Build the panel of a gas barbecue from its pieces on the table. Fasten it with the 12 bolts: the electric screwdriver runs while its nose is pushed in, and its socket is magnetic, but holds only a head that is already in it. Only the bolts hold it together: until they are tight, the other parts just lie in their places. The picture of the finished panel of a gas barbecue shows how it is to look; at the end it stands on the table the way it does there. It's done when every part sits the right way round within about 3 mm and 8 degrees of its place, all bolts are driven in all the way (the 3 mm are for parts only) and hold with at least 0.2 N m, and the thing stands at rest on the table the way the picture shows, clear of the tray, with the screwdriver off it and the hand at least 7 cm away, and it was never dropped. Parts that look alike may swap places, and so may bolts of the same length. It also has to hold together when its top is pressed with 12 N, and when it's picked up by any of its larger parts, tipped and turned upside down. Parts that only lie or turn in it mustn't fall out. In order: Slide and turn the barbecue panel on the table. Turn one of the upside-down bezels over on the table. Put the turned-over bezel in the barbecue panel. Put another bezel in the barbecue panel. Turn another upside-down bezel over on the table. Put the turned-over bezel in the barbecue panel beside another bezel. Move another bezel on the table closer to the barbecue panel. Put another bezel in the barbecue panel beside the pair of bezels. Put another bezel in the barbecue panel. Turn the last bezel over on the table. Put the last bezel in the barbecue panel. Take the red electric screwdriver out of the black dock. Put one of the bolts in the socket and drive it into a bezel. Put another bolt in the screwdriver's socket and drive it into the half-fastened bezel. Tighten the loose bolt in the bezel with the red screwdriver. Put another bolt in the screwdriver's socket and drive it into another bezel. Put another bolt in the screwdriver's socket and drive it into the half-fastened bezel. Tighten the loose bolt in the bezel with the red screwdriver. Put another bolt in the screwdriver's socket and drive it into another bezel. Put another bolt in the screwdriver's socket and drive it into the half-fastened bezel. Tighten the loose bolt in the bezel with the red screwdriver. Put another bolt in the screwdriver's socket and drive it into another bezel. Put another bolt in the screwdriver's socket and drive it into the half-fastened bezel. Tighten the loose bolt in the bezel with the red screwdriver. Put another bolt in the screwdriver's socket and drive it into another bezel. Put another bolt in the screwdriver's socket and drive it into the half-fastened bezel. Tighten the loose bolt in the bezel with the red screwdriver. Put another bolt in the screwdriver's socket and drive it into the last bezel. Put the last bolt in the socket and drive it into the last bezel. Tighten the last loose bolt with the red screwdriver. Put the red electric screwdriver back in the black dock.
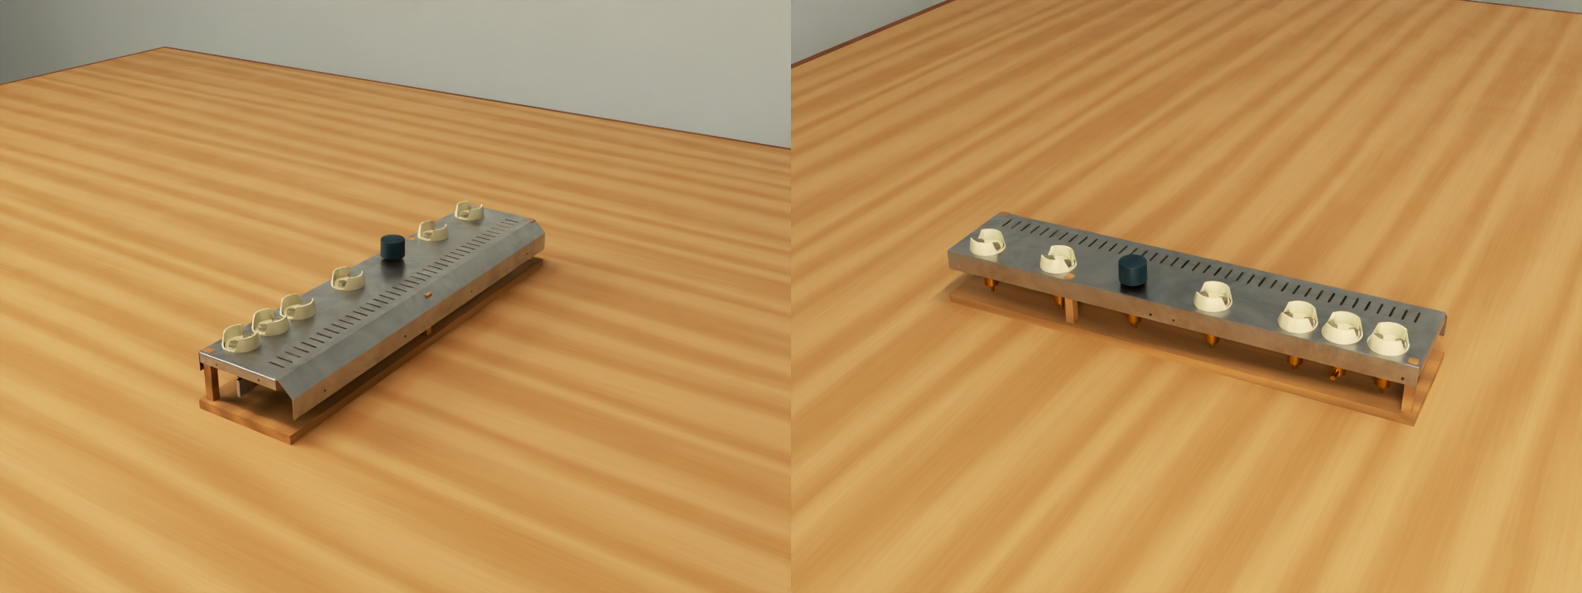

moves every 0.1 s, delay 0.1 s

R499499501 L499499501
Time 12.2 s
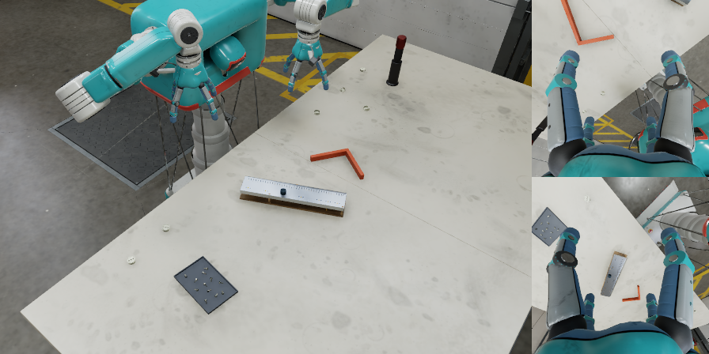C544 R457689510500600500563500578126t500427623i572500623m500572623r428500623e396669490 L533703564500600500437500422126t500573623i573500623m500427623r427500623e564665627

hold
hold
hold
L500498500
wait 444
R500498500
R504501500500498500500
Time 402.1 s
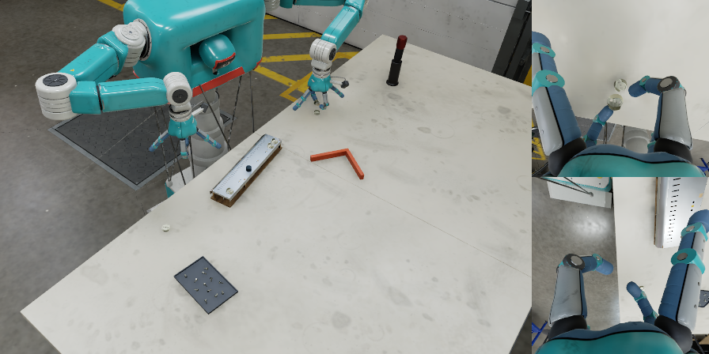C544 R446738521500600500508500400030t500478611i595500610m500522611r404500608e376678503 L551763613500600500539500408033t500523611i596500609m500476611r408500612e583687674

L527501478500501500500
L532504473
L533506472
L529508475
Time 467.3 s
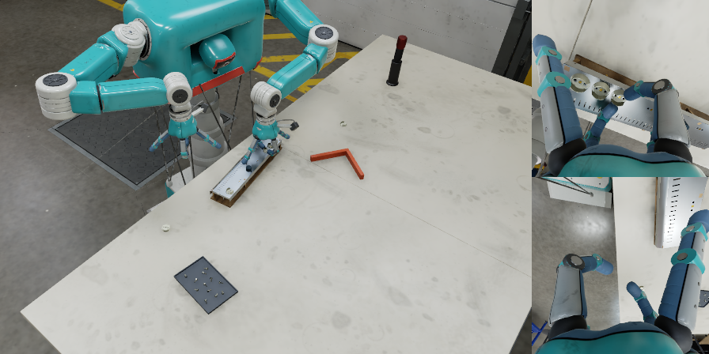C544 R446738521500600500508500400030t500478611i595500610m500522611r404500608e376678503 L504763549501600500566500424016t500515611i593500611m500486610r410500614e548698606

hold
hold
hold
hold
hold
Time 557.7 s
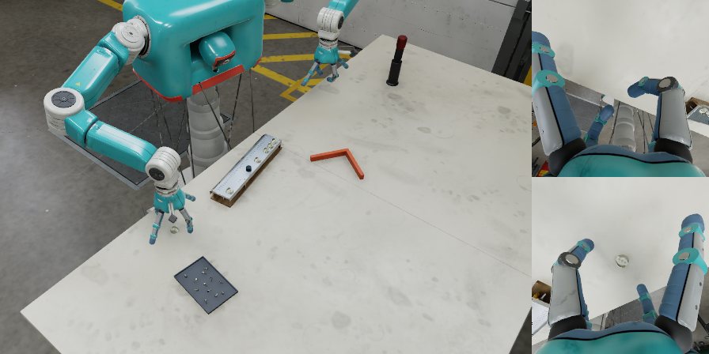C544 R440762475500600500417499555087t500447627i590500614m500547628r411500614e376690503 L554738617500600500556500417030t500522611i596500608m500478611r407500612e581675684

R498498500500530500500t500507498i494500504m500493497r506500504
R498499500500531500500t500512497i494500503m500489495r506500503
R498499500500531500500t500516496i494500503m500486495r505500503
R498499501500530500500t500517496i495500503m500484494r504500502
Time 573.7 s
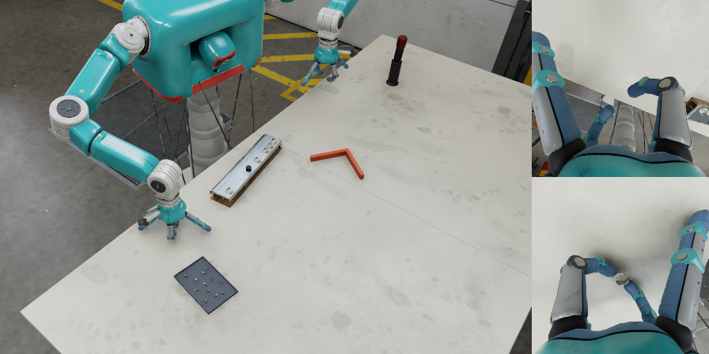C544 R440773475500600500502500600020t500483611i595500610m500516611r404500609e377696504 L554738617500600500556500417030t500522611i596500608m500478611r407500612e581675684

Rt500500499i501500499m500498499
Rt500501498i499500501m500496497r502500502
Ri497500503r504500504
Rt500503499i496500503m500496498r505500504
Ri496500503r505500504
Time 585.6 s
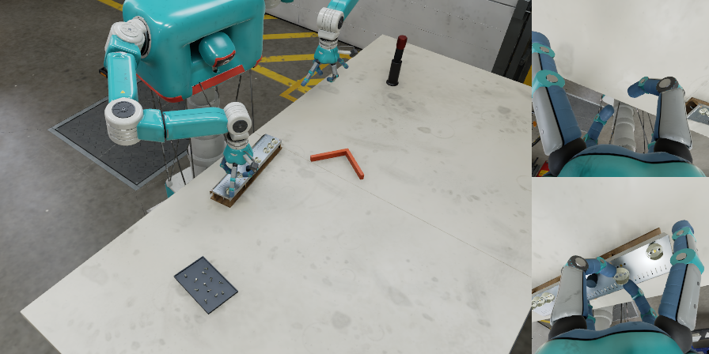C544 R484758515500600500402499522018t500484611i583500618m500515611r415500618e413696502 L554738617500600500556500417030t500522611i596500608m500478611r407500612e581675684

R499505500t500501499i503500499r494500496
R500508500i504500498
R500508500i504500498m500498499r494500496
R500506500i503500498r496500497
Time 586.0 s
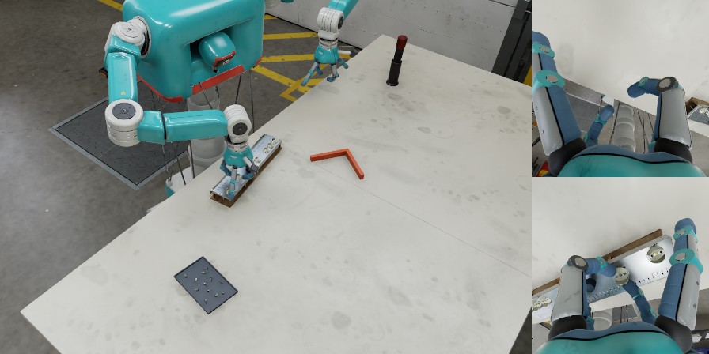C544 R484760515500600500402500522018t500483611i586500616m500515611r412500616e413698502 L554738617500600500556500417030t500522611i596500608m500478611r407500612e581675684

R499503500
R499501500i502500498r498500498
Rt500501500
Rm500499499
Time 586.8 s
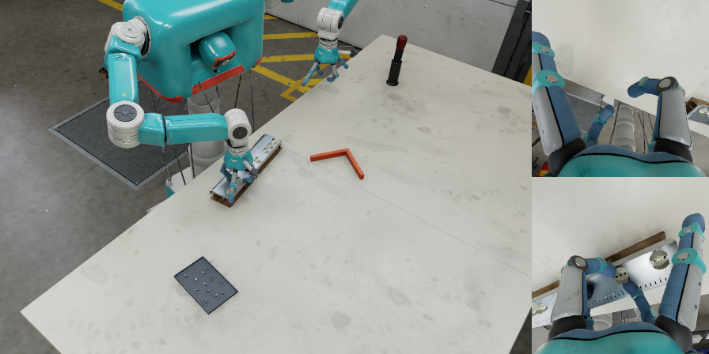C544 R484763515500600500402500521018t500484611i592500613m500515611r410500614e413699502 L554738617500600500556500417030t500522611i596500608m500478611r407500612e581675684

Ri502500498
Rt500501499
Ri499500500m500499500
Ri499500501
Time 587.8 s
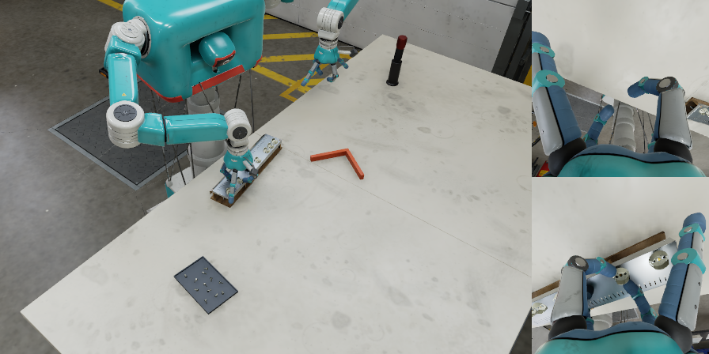C544 R484763515500600500402499522018t500484611i592500612m500515611r410500614e413699502 L554738617500600500556500417030t500522611i596500608m500478611r407500612e581675684

hold
hold
hold
hold
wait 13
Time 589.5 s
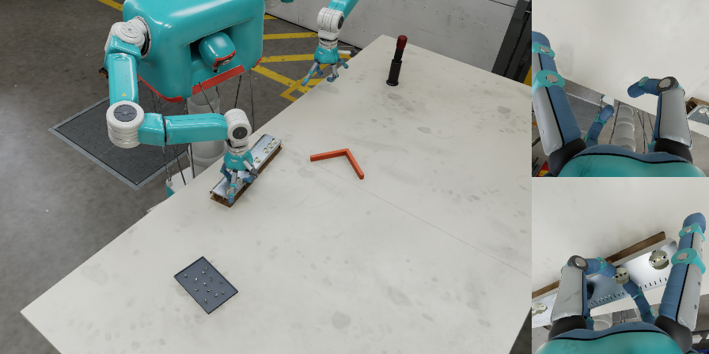C544 R484763515500600500402500522018t500484611i592500612m500515611r410500614e413699502 L554738617500600500556500417030t500522611i596500608m500478611r407500612e581675684

hold
hold
hold
hold
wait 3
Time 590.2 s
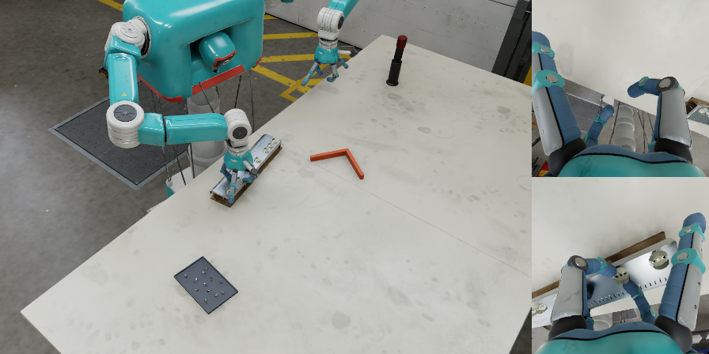C544 R484763515500600500402499522018t500484611i592500612m500515611r410500614e413699502 L554738617500600500556500417030t500522611i596500608m500478611r407500612e581675684

hold
hold
hold
hold
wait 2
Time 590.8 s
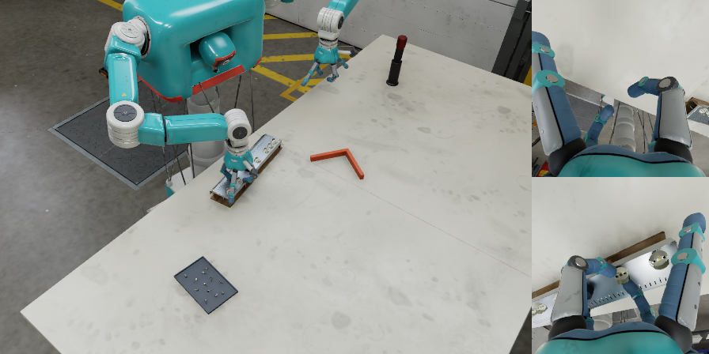C544 R484763515500600500402499522017t500484611i592500612m500514611r410500614e413699502 L554738617500600500556500417030t500522611i596500608m500478611r407500612e581675684

hold
hold
hold
hold
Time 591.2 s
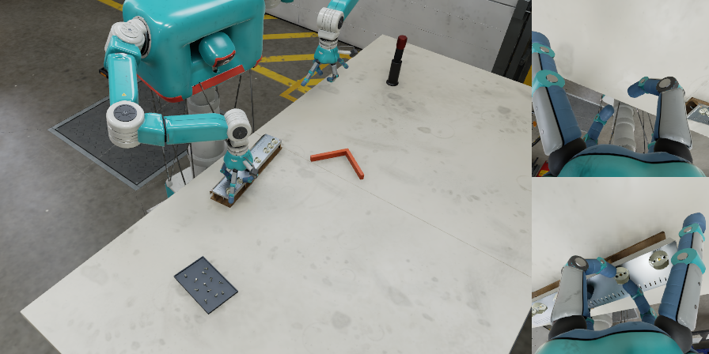C544 R484763515500600500402500522016t500484611i592500612m500514611r410500614e413699502 L554738617500600500556500417030t500522611i596500608m500478611r407500612e581675684

hold
hold
hold
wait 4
R499499502
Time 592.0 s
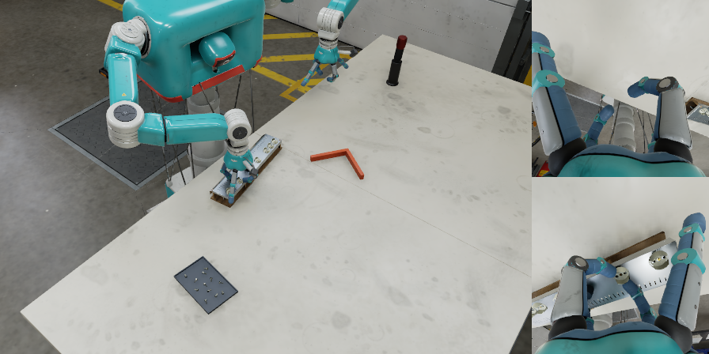C544 R484763515500600500402500522016t500484610i592500612m500514610r410500614e413699502 L554738617500600500556500417030t500522611i596500608m500478611r407500612e581675684

hold
hold
hold
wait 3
R500498501
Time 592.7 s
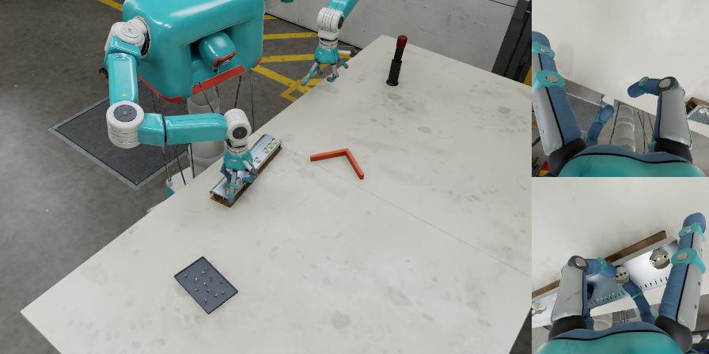C544 R484763515500600500402499522016t500484610i592500612m500514610r410500614e413699502 L554738617500600500556500417030t500522611i596500608m500478611r407500612e581675684

hold
hold
hold
hold
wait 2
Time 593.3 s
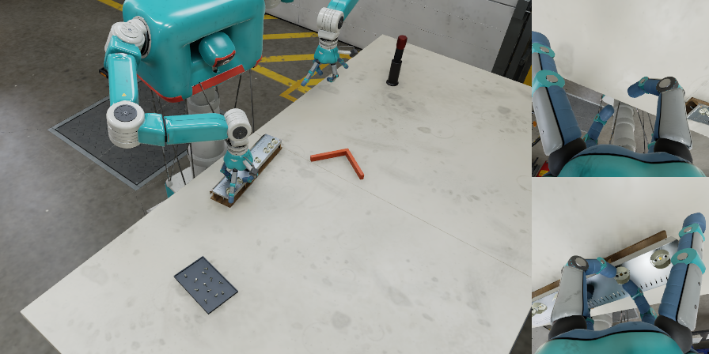C544 R484763515500600500402499522016t500484610i592500612m500514610r410500614e413699502 L554738617500600500556500417030t500522611i596500608m500478611r407500612e581675684

hold
hold
hold
hold
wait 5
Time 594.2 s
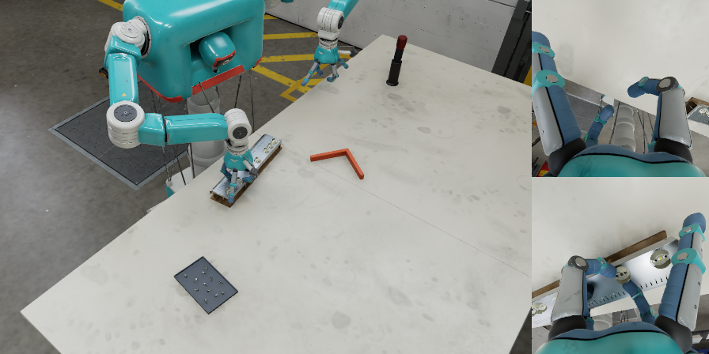C544 R484763515500600500402500522016t500484610i592500612m500513610r410500614e413699502 L554738617500600500556500417030t500522611i596500608m500478611r407500612e581675684

hold
hold
hold
hold
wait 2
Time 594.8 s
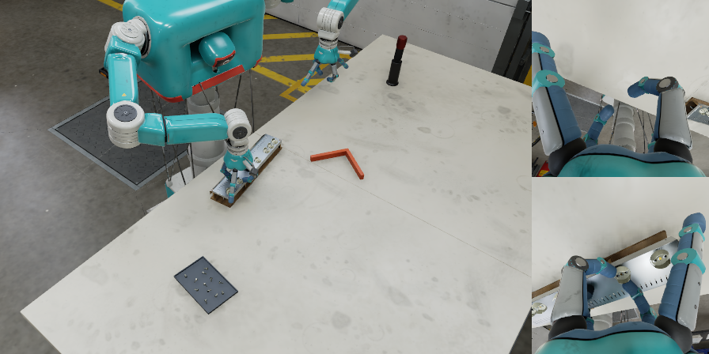C544 R484763515500600500402500522016t500484610i592500612m500513610r410500614e413699502 L554738617500600500556500417030t500522611i596500608m500478611r407500612e581675684

hold
hold
hold
hold
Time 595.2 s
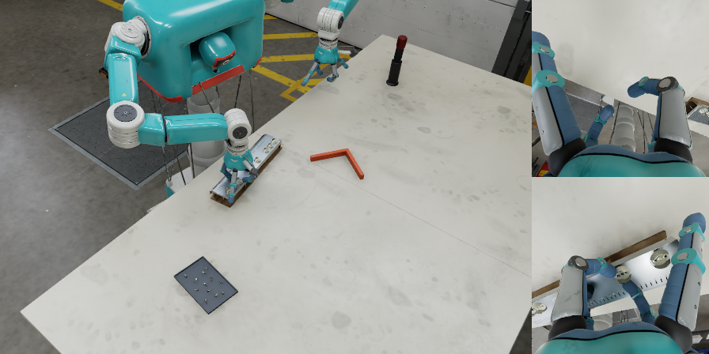C544 R484763515500600500402499522016t500484610i592500612m500513610r410500614e413699502 L554738617500600500556500417030t500522611i596500608m500478611r407500612e581675684

hold
hold
hold
hold
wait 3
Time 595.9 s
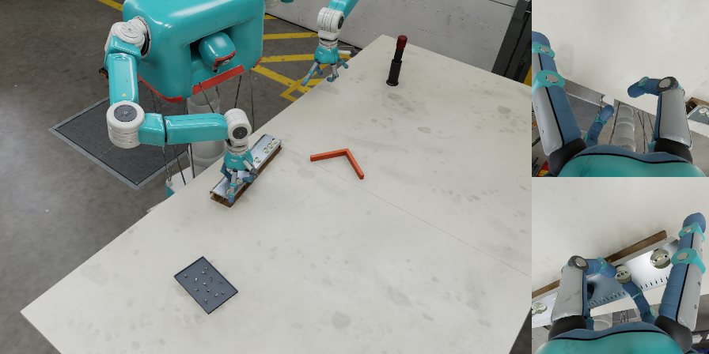C544 R484763515500600500402499522016t500484610i592500612m500513610r410500614e413699502 L554738617500600500556500417030t500522611i596500608m500478611r407500612e581675684

hold
hold
hold
hold
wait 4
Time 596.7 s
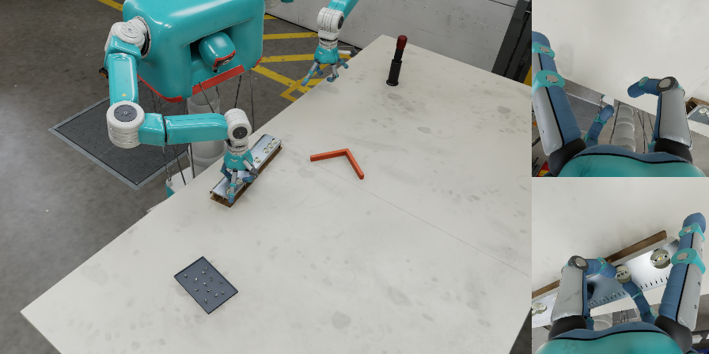C544 R484763515500600500402500522016t500484610i592500612m500513610r410500614e413699502 L554738617500600500556500417030t500522611i596500608m500478611r407500612e581675684

hold
hold
hold
hold
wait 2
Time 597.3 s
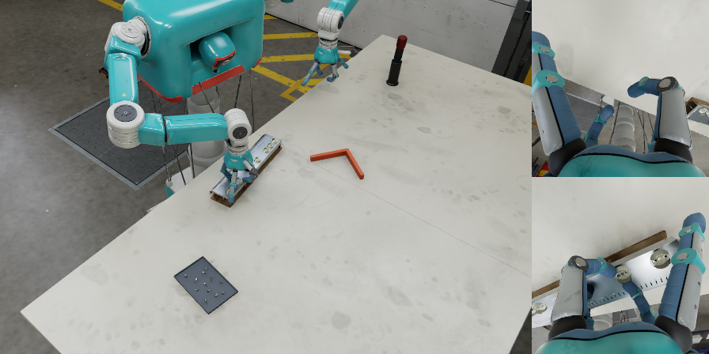C544 R484763515500600500402500522016t500484610i592500612m500513610r410500614e413699502 L554738617500600500556500417030t500522611i596500608m500478611r407500612e581675684

hold
hold
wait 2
R499499501500502500500
hold
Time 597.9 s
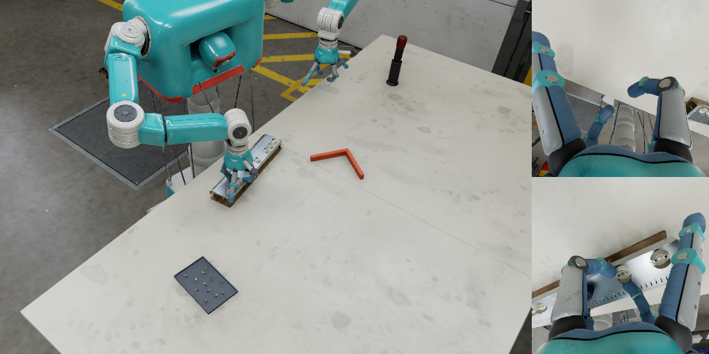C544 R484763515500600500402499522016t500484610i592500612m500513610r410500614e413699502 L554738617500600500556500417030t500522611i596500608m500478611r407500612e581675684

R499499501
R499499501499501500500
hold
hold
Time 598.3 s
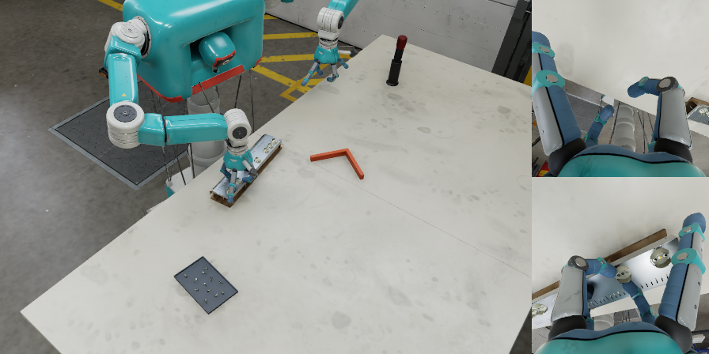C544 R483763516500600500403500524016t500484610i592500612m500513610r410500614e413699502 L554738617500600500556500417030t500522611i596500608m500478611r407500612e581675684

R500499500500500500500
hold
hold
hold
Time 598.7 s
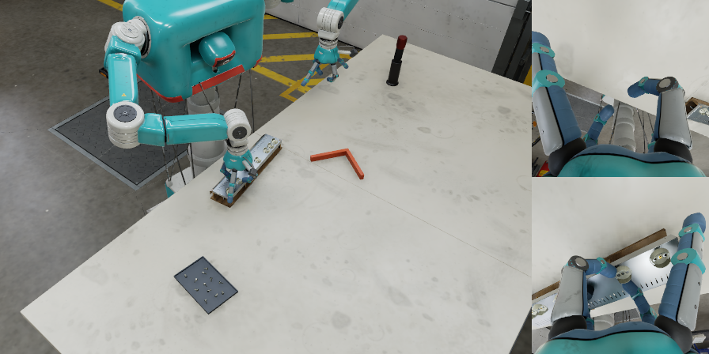C544 R483763516500600500403500524015t500484610i592500612m500513610r410500614e413699502 L554738617500600500556500417030t500522611i596500608m500478611r407500612e581675684

hold
hold
hold
hold
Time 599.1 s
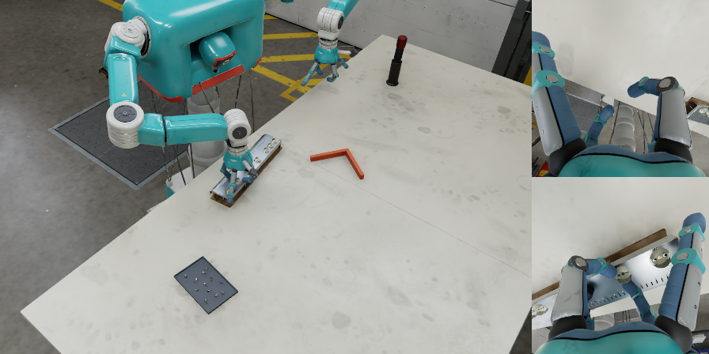C544 R484763516500600500403500524015t500484610i592500612m500513610r410500614e413699502 L554738617500600500556500417030t500522611i596500608m500478611r407500612e581675684

hold
hold
hold
hold
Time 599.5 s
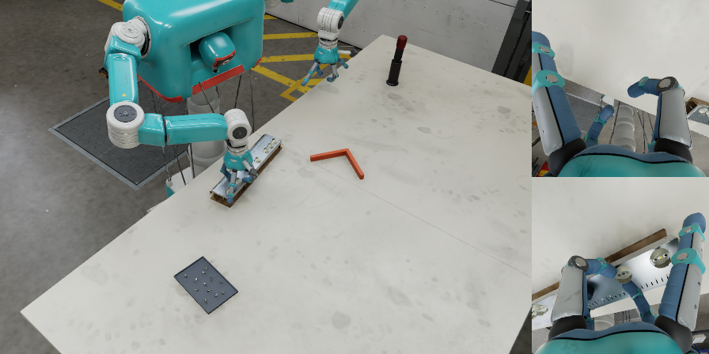C544 R484763516500600500403500524015t500485610i592500612m500513610r410500614e413699502 L554738617500600500556500417030t500522611i596500608m500478611r407500612e581675684

hold
hold
hold
hold
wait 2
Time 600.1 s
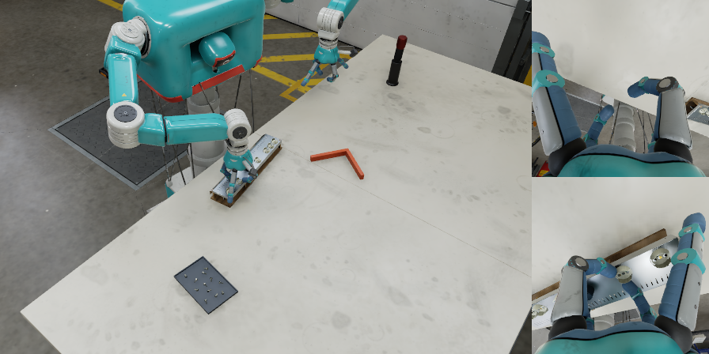C544 R484763516500600500403500524015t500485610i592500612m500513610r410500614e413699502 L554738617500600500556500417030t500522611i596500608m500478611r407500612e581675684

hold
hold
hold
hold
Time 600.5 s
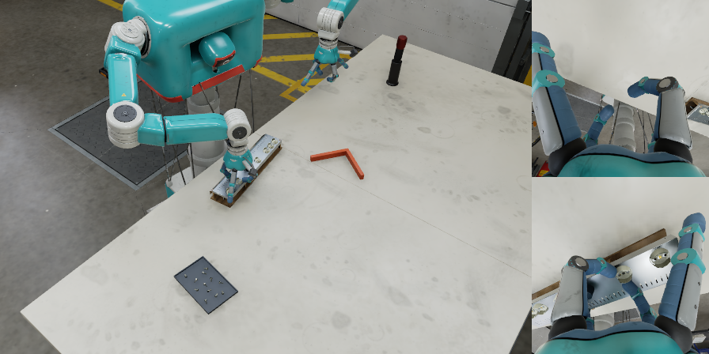C544 R483763516500600500403500524015t500484610i592500612m500513610r410500614e413699502 L554738617500600500556500417030t500522611i596500608m500478611r407500612e581675684

hold
hold
hold
hold
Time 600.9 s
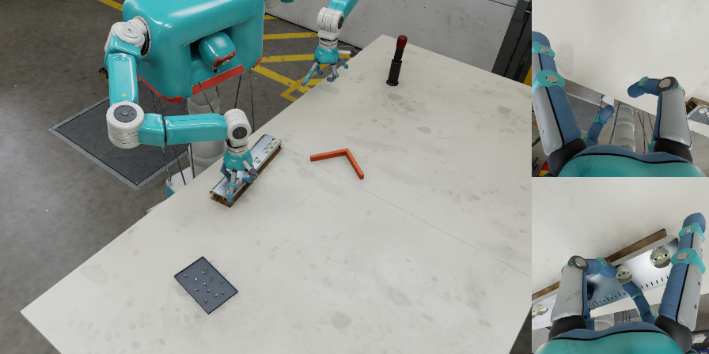C544 R484763516500600500403500524015t500485610i592500612m500513610r410500614e413699502 L554738617500600500556500417030t500522611i596500608m500478611r407500612e581675684

hold
hold
hold
hold
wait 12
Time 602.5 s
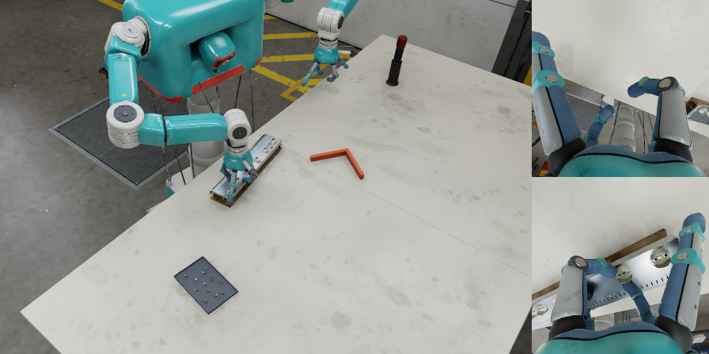C544 R484763516500600500403500524015t500485610i592500612m500513610r410500614e413699502 L554738617500600500556500417030t500522611i596500608m500478611r407500612e581675684

hold
hold
hold
hold
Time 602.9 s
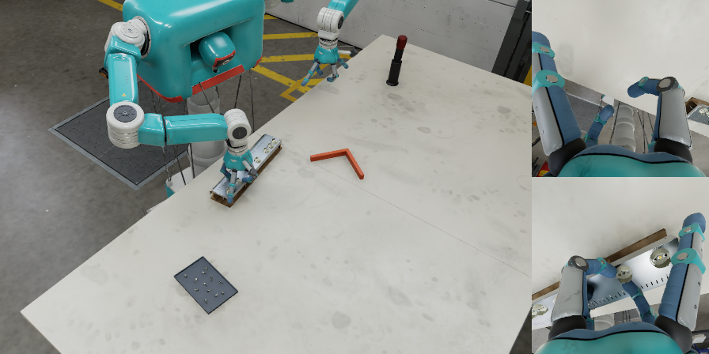C544 R484763516500600500403500524015t500485610i592500612m500513610r410500614e413699502 L554738617500600500556500417030t500522611i596500608m500478611r407500612e581675684

hold
hold
hold
hold
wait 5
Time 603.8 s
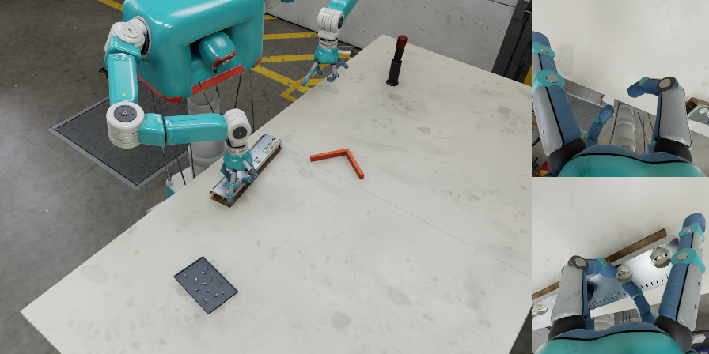C544 R484763516500600500403500524015t500485610i592500612m500513610r410500614e413699502 L554738617500600500556500417030t500522611i596500608m500478611r407500612e581675684

hold
hold
hold
Ri501500499
Rt500499501i502500498m500502501r496500497
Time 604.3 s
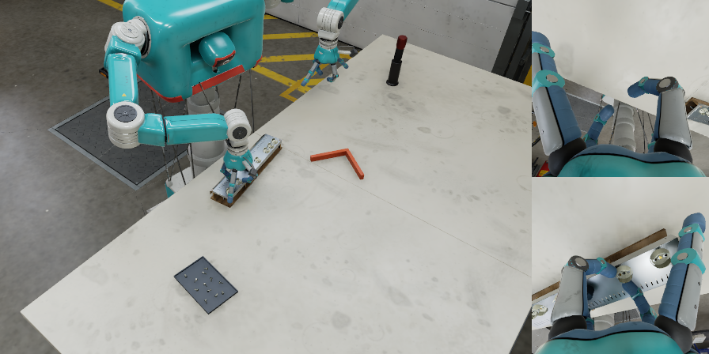C544 R484763516500600500403500524015t500485610i592500612m500513610r410500614e413699502 L554738617500600500556500417030t500522611i596500608m500478611r407500612e581675684

Rt500497501i504500497m500505501
Ri504500496m500505501
Rt500497501m500505501r497500497
Rr497500497
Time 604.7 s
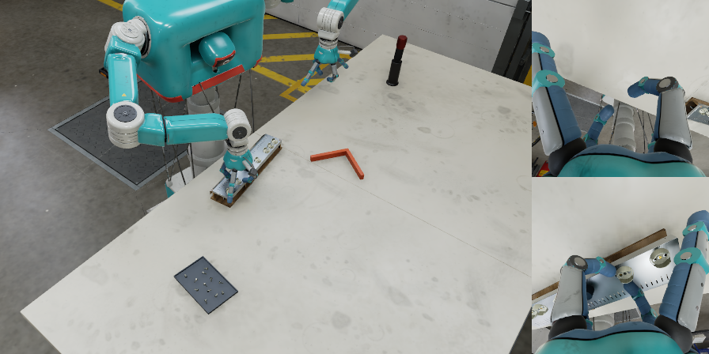C544 R484763516500600500403500524021t500482611i595500610m500517611r407500611e413699502 L554738617500600500556500417030t500522611i596500608m500478611r407500612e581675684

R499498501t500496500i501500499m500505500r497500497
R499497501t500495500m500505500
R499493500
R500487499500498500500t500499500m500501500
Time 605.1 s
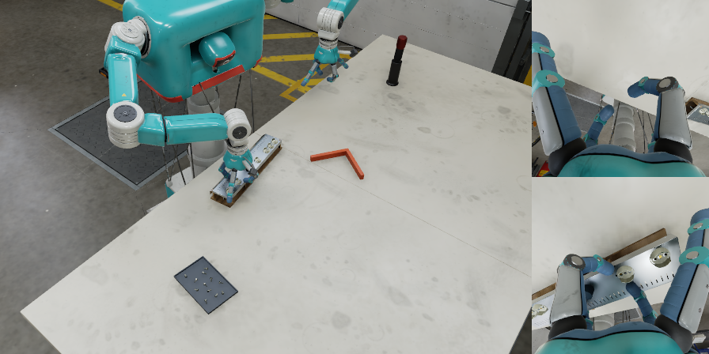C544 R483763516499600500403499524029t500479611i596500608m500521611r407500611e413699502 L554738617500600500556500417030t500522611i596500608m500478611r407500612e581675684

R500483499500496500500t500499500m500501500
R499480499500494500500
R499481499500493500500m500501500
R499486500500493500500
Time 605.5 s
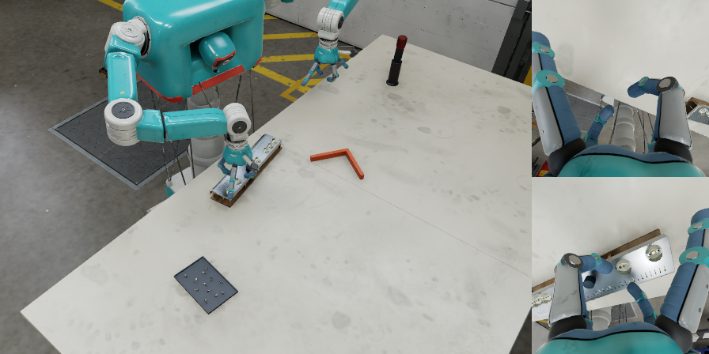C544 R483757515499600500402499519033t500477611i596500608m500523611r407500611e413696502 L554738617500600500556500417030t500522611i596500608m500478611r407500612e581675684

R499492500500495500500
R500495500
hold
hold
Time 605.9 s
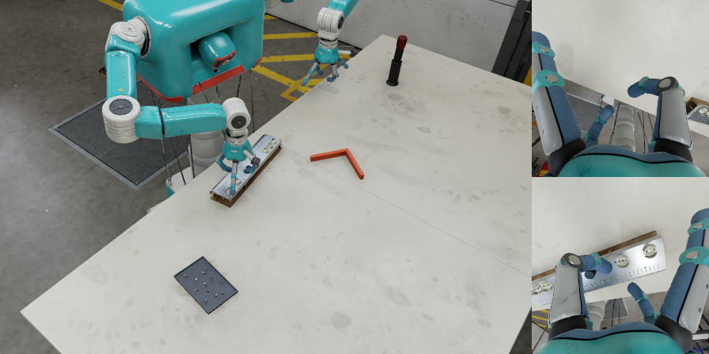C544 R483753515500600500401500511034t500477611i596500608m500524611r407500611e413694501 L554738617500600500556500417030t500522611i596500608m500478611r407500612e581675684

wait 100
R499499501t500501500m500499500
R499502500500502500500r498500498
R498506499500504500500t500502500m500498500r497500497
R497511499500506500500t500502499i499500501m500497498r498500498
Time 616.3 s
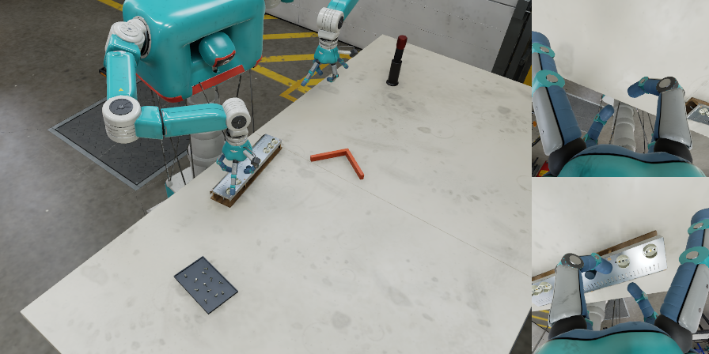C544 R483754515500600500401500513032t500477611i596500608m500523611r407500611e413694501 L554738617500600500556500417030t500522611i596500608m500478611r407500612e581675684

R496515499500507500500t500503499i498500502m500496498r499500500
R497516499500505500500i496500503m500496498r501500501
R498513500i495500504r502500502
R499508501500501500500t500498501i502500499m500502502r496500496
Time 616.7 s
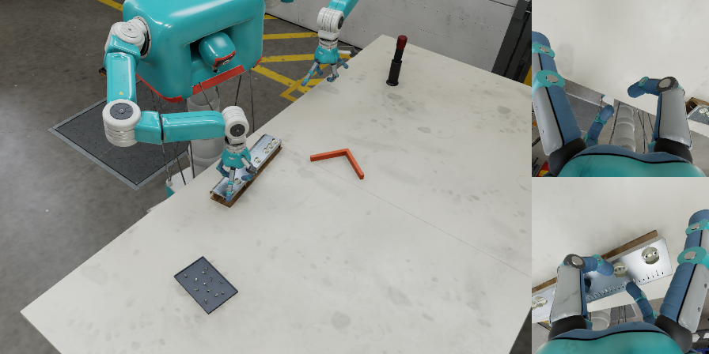C544 R482761514499600500402499521026t500480610i594500610m500520609r408500612e412698502 L554738617500600500556500417030t500522611i596500608m500478611r407500612e581675684

R499504500t500498501i502500498
Ri503500497
hold
Rt500502501m500499501
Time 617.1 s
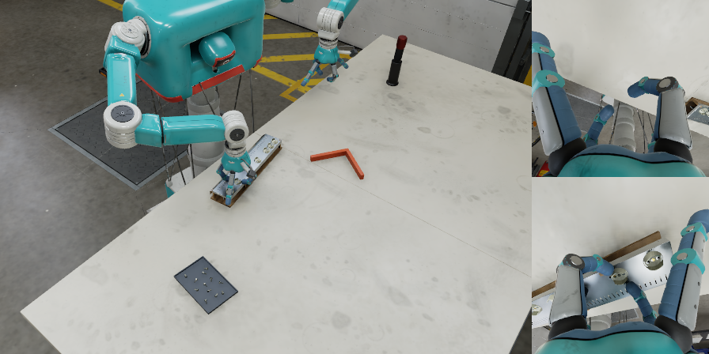C544 R482763514499600500402499522028t500479610i594500610m500520611r405500609e412699502 L554738617500600500556500417030t500522611i596500608m500478611r407500612e581675684

Rt500502500i502500498m500497499r501500501
Rt500503499i500500499m500496498r503500503
Ri499500501m500496498r504500504
Rt500502499i498500501r505500504
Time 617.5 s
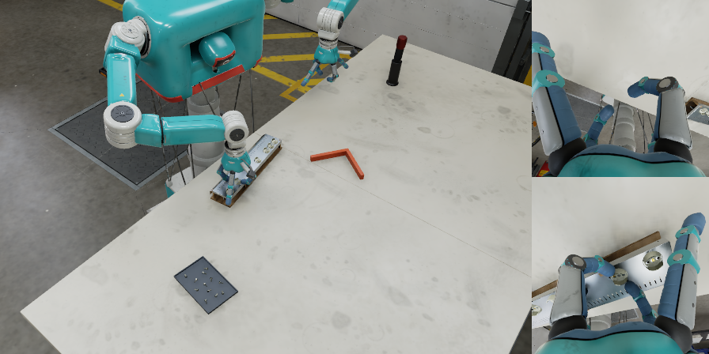C544 R482764514499600500402499522022t500482610i591500613m500517609r405500610e412699502 L554738617500600500556500417030t500522611i596500608m500478611r407500612e581675684

Ri499500501r505500504
Ri499500501m500498500r505500504
Rt500501500i497500502r505500504
Rt500501500i499500501
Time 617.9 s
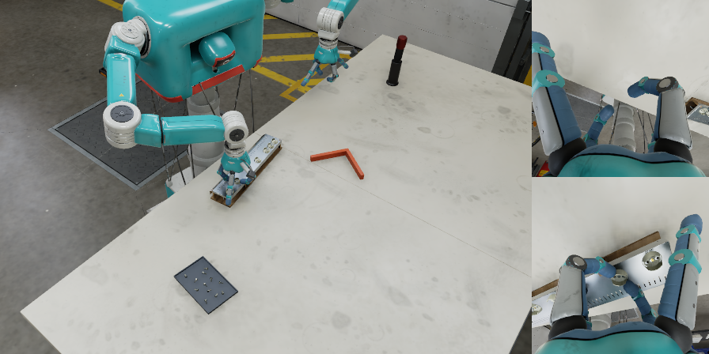C544 R482763514500600501402499522019t500483609i590500614m500515609r410500614e411699502 L554738617500600500556500417030t500522611i596500608m500478611r407500612e581675684

Rt500502500i499500500m500499500r502500501
Ri499500501m500499500r500500499
Rm500498500r501500500
Rt500502500i498500502r504500502
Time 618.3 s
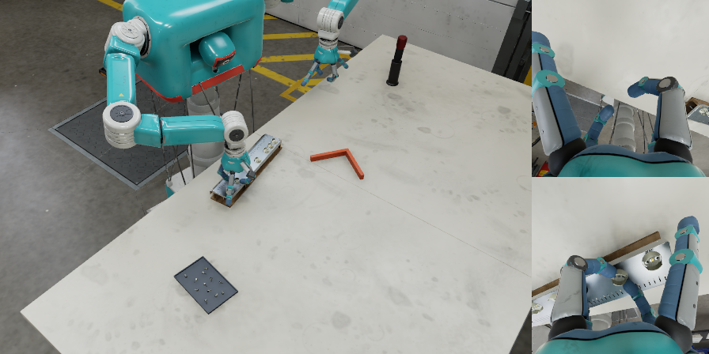C544 R482763514500600502402499522017t500484610i588500615m500515609r413500615e411699502 L554738617500600500556500417030t500522611i596500608m500478611r407500612e581675684

Ri500500499
Ri501500499m500498499
Rt500502499i500500499m500497499
Ri497500502
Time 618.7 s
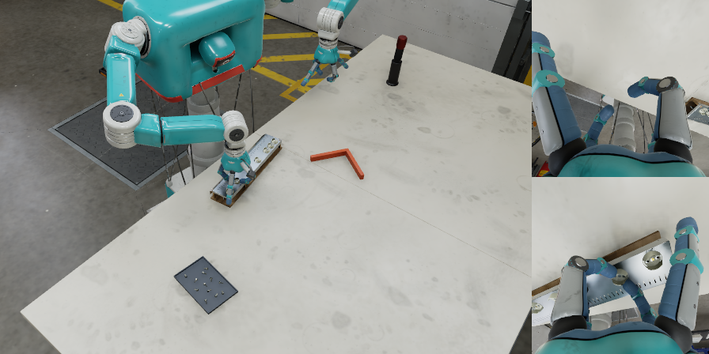C544 R482763514500600501402500522016t500485610i587500616m500514610r415500616e411699502 L554738617500600500556500417030t500522611i596500608m500478611r407500612e581675684

R499501501i496500503
hold
Ri498500501
Ri500500499
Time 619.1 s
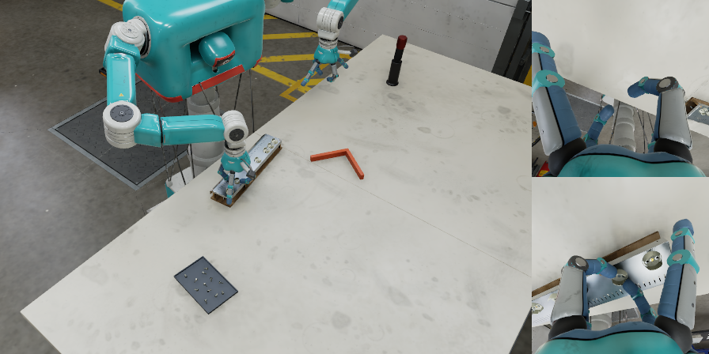C544 R482763514500600501402500522016t500485610i584500618m500514610r415500616e411699502 L554738617500600500556500417030t500522611i596500608m500478611r407500612e581675684

Ri501500499
Ri499500500
Ri499500501
L500499500
